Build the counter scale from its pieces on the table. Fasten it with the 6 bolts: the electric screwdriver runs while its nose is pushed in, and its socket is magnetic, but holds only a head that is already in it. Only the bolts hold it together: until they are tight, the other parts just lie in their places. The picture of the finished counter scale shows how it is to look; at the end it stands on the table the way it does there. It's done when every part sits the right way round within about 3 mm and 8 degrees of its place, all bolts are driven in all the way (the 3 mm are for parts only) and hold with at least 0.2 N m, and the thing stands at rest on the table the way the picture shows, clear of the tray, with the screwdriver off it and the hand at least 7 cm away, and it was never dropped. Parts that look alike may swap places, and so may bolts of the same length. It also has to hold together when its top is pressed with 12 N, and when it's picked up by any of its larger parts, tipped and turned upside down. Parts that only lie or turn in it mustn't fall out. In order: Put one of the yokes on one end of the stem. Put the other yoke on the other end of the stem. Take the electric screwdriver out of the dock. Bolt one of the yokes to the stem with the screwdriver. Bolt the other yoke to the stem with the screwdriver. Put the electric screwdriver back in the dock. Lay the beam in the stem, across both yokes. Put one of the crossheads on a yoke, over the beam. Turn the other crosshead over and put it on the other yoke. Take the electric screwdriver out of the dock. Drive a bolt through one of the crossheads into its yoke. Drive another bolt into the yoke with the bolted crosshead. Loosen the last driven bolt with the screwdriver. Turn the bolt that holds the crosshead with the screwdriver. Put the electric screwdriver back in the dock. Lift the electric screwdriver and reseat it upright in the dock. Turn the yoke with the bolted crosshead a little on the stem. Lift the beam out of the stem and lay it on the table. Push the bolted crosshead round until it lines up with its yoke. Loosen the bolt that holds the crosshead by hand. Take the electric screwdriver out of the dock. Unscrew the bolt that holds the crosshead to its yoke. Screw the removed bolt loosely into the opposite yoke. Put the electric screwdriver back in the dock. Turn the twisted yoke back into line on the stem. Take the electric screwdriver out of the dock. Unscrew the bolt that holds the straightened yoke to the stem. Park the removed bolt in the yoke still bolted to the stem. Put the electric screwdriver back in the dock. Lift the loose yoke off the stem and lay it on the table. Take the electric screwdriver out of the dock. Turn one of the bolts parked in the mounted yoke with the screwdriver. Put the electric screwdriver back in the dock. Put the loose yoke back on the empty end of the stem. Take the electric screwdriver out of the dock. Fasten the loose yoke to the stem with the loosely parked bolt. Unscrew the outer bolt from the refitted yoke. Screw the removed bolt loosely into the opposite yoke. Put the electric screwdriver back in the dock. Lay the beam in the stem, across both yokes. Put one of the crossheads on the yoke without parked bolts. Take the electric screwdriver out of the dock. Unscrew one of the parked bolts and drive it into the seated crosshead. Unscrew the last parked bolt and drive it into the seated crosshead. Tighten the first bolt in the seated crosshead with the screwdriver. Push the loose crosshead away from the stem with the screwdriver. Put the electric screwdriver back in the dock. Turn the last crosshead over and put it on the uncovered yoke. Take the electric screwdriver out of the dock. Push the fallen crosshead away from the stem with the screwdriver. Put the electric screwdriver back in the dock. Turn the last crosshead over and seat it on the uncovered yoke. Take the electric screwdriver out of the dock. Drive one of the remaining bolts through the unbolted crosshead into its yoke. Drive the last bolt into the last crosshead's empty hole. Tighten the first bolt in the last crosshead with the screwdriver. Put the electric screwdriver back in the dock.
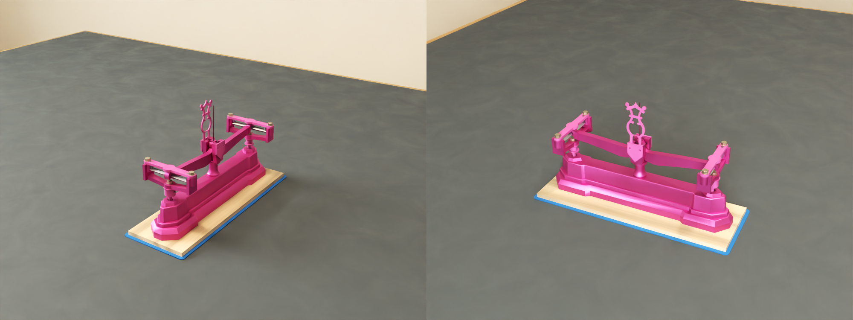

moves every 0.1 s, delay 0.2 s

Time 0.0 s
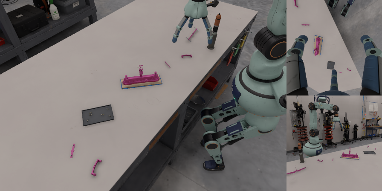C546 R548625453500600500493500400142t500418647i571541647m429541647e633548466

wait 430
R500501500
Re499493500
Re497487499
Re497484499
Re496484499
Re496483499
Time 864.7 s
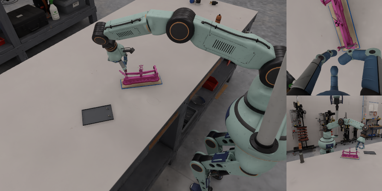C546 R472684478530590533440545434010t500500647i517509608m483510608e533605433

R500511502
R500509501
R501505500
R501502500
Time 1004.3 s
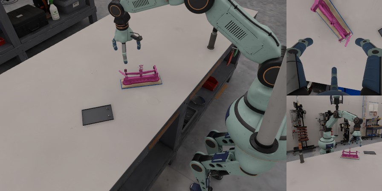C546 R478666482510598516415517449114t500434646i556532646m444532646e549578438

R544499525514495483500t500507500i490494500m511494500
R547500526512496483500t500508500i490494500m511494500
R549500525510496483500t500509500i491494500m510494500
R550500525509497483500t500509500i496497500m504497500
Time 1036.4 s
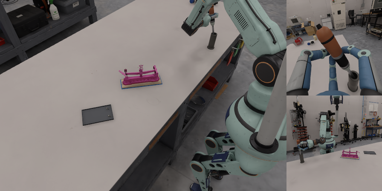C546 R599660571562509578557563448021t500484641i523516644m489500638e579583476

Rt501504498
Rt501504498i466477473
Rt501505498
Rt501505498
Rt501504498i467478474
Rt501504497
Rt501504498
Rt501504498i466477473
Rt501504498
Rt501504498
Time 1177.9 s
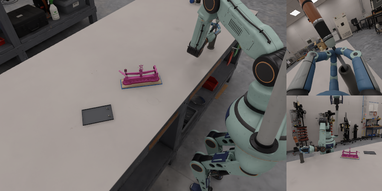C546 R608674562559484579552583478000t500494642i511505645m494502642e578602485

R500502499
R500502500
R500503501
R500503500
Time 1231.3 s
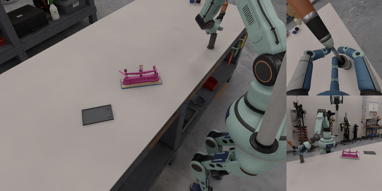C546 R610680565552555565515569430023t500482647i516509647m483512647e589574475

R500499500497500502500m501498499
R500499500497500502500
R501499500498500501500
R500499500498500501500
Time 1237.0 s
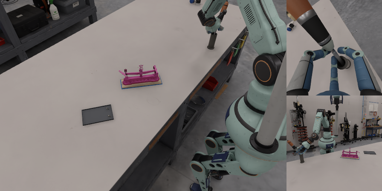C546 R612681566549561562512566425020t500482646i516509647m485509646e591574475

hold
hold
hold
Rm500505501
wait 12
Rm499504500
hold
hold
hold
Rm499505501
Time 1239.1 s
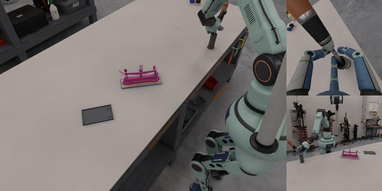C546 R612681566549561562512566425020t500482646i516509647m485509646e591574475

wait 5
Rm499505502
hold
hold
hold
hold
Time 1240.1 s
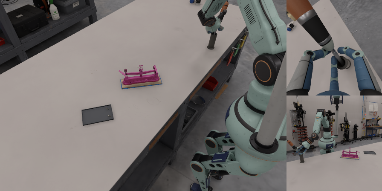C546 R612681566549561562512566425021t500482646i516509647m484509647e591574475

Rm500504500
hold
hold
hold
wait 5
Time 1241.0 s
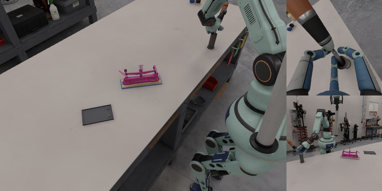C546 R612681566549561562512566425020t500482646i516509647m485509647e591574475

hold
hold
hold
hold
hold
hold
hold
Rm499504500
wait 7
Rt500501500i498499499m501501500
Rt500504498i494496497m505498498
Rm505497498
Rt500503499
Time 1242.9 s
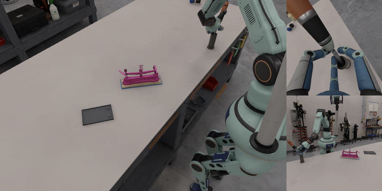C546 R612681566549561562512566425019t500483646i515509646m485508646e591574475

R500499500
hold
R500499500t500501500i496498499
hold
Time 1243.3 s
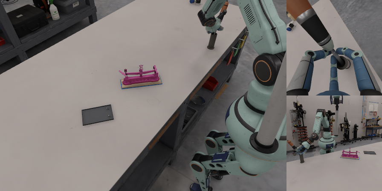C546 R612681566549561562512566425013t500486645i513507645m487506645e591574475

Rt500502500m504500499
Ri496497498
hold
Rt500502499i495497498m504500499
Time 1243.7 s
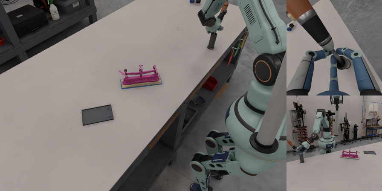C546 R612681566549561562512566425011t500487645i512507646m487505645e591574475

Rm504501499
hold
Ri495496497
Rm504501499
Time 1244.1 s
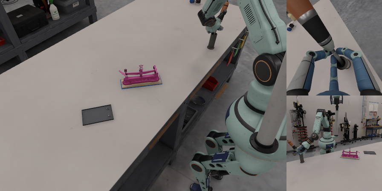C546 R612681566549561562512566425010t500488645i512507646m488505645e591574475

hold
hold
Ri494497497m504502499
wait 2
Rt500504498i490494495m508500497
Rt500505498i489493494m509499496
R500500499501500499500m509499496
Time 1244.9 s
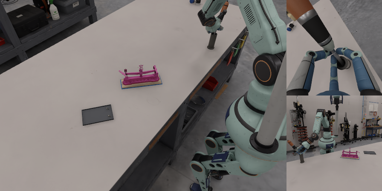C546 R612681566549561562512566425010t500488645i512507646m488505645e591574475

R500500499504500497500t500503499i489494494
R499499499505500496500t500502499i492496496m505497497
R499499499505500496500
R500500500504500497500m505496498
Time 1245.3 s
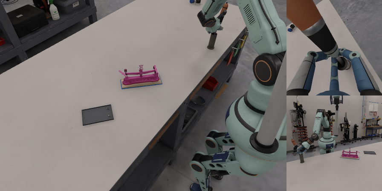C546 R612681566550559563513567427000t500492643i507504644m494505643e591574476

hold
R500500500499500501500t500503499
hold
hold
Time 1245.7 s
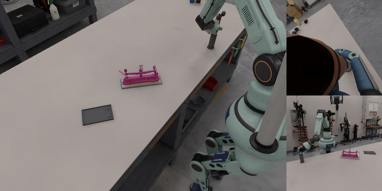C546 R612681566553553567516570431000t500492643i507503644m493503643e589576476

Rt500504499i494497497
Rm506497497
hold
Rt500504498i493497496
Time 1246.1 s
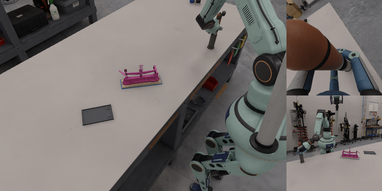C546 R612681566552554566516570430000t500492644i507503644m493503644e590576476

hold
Ri493496496
R499500500501500499500t500504498
R499500500502500499500
R499500500501500499500
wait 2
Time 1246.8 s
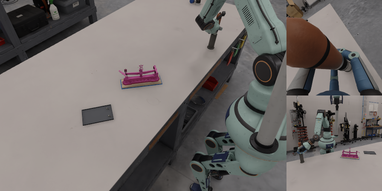C546 R612681566553553567516571431000t500492644i507503644m494503644e589576476

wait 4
Rt500506497i491495494m508495495
R501501500t500510495i486493491m513493492
Ri485492490m514492491
hold
Rt500510495
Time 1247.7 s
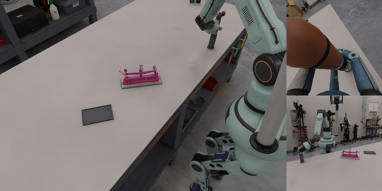C546 R612681566553553567516571431000t500493644i506503644m494503644e589576476

hold
Rt500510494
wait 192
Rt500508496i488494493m511494493
Rt500507497i489494494m510494494
R500499500t500507496i489494493
R500498500t500504498i492496496m507496496
R500497500t500496500i502501499m498501500
R500497500t500490502i508505502m492505502
R499497500i508505502m491505502
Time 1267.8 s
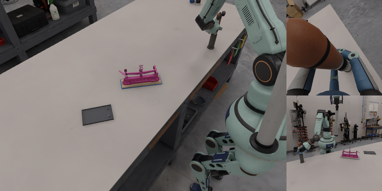C546 R612680566553553567516571431000t500492645i507503645m493504644e589576476

R499497500t500490502i510506502m490506502
R500496500
R500496500t500492500i508505500m492505500
R500496500t500496500i504503500m496503500
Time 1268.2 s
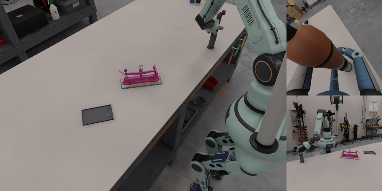C546 R612679566553553567516571431023t500480647i517510647m483510647e589575475

R499496500t500492500i508505500m492504500
R499495501t500495500i505503500m495503500
R499495501t500491500i508505500m492505500
R500496501t500495500i504502500m496502500
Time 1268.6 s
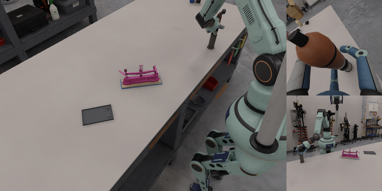C546 R611677566553553567517571431038t500473647i523514647m476513647e590574475

R500496500t500491500i508505500m492505500
R499496500t500495500i505502500m496502500
R499496500t500493500i507504500m493504500
hold
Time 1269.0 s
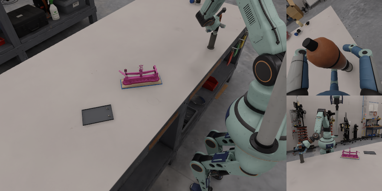C546 R611675567553553567516571431058t500463647i532519647m468518647e590573474

R500499500
hold
hold
hold
hold
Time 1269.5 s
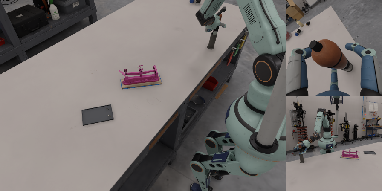C546 R611674567553553567516571431067t500458647i536521647m464521647e590572473

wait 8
R499500499
R498500497
R497500496
R497499496
R498499496
R498499496
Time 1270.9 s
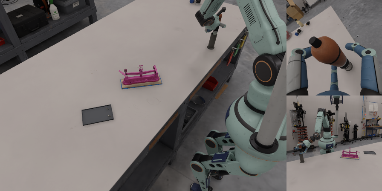C546 R610674566553553567517571431067t500458647i536521647m464521647e589572473

R497499496
R497499496
R497499496
R496500496
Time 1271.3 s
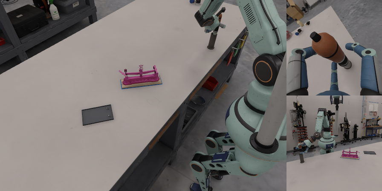C546 R609674564553553567516571431067t500458647i536521647m464521647e589571472

R496500496
R497499496
R498498496
R498499496
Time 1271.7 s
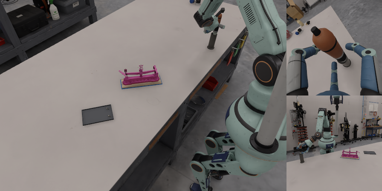C546 R607674562553553567517571431067t500458647i536521647m464521647e588570471

R497499495
R497498495
R497497496
R496497496
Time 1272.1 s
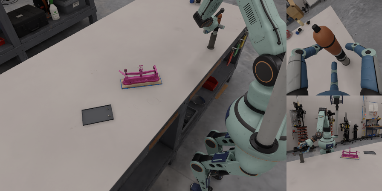C546 R606673560553553567517571431067t500458647i536521647m464521647e587569469

R496498496
R497499496
R497499496
R497498496
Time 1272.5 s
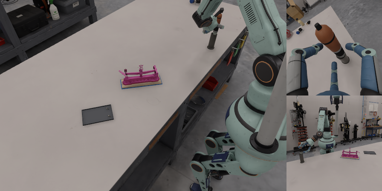C546 R605672558553553567517571431067t500458647i536521647m464521647e587568468

R497498496
R497498496
R496498496
R496498496
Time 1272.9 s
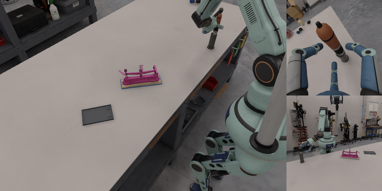C546 R603671556553553567517571431067t500458647i536521647m464521647e586567467

R497498496
R497498496
R497498495
R498498495
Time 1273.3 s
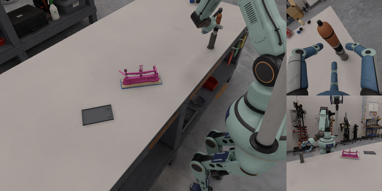C546 R602670554553553567516571431067t500458647i536521647m464521647e586566466

R498498496
R497498496
R497499497
hold
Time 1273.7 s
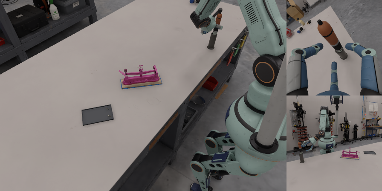C546 R601669552553553567517571431067t500458647i536521647m464521647e585565464

hold
R500500500
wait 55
R499498498
R496494496
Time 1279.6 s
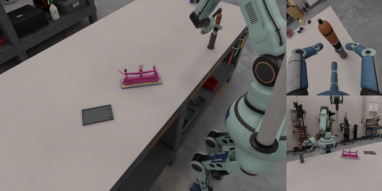C546 R600669552553553567516571431067t500458647i536521647m464521647e585565464

R493490493501502502500t500506500i496497500m504498500
R490488489502505505500
R485487487504509509500t500513500i490494500m510494500
R479488485506513513500t500506500i490494500m510494500
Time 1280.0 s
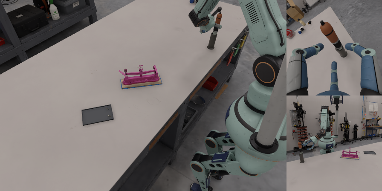C546 R597665548553553566511572432061t500463647i534519647m466520647e585562460

R473491483507516516500t500508500i489494500m510494500
R467497482507517518500t500506500i495498500m504497500
R461500480506516518500t500506500i495498500m504497500
R458501478505513517500t500504498i495497498m505497498
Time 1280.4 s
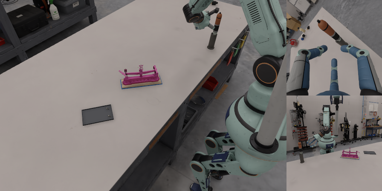C546 R586662541554560559479578441037t500473647i523513647m477513647e582559454

R456501477503510516500t500509496i488493495m513493495
R455502477502509514500t500513495i483490492m517490492
R455503477501508513500t500510496i488493494m512493494
R457504477500507513500t500493503i509505504m492505504
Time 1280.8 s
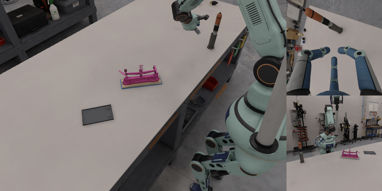C546 R566662530548569554451573452012t500484643i511507642m488507642e576558449

R458505477500506512500
R457507477500506511500
R456507478499506511500
R456505478498506511500m498501501
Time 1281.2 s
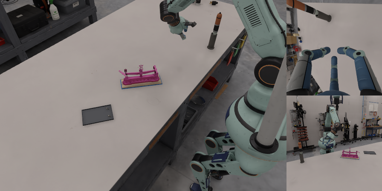C546 R547665519541576550434563458027t500478646i518511646m482510646e571560445

R457506478498506511500
R457507478498507511500
R457507477498507511500
R457507476497508511500
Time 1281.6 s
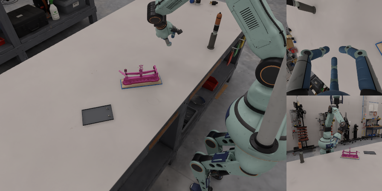C546 R527668509533583545421550464030t500477646i520511646m480511647e565563443

R457507476496508512500
R457508477496509512500
R458509478496510511500
R457511478495512511500
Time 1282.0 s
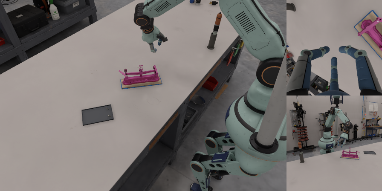C546 R508671498523590537410534473030t500477646i520511646m480511647e558568440

R456512478494514512500
R457512479493515513500
R459512479491518513500
R464512481489521512500
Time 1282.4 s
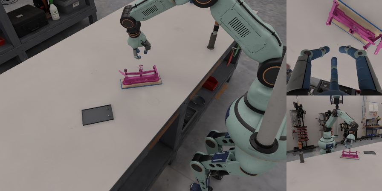C546 R488676488514596525402517491030t500477646i520511646m480511647e550576440

R470511485489522511500
R477510490489521509500
R486507494491518507500
R493505498494512505500
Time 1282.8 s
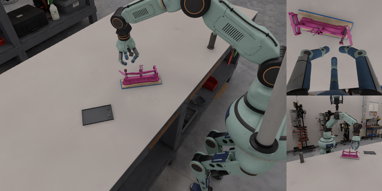C546 R476681480505599509402504518030t500477646i520511646m480511647e546583441

R497503499496507503500
R499501500
hold
hold
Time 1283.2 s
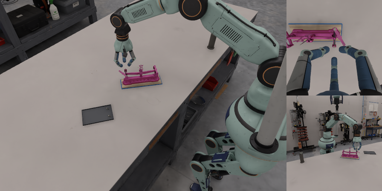C546 R472683478500600500406500534030t500477646i520511646m480511647e545587443

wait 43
Rt500503499i496498499m505497498
R500501500t500507498i491495497m510494496
R500503500t500513494i483491491m517490491
R501504500t500516493i481489489m519489489
